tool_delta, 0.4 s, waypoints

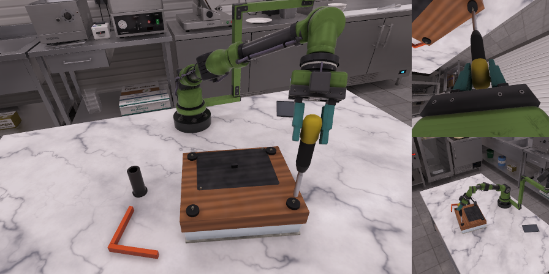R 186 283 382, -17 80 -57, 96 0 -28, 39. Camera 592, -3 58 81, 100 5 0

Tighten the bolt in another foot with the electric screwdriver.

R505499509507500509490
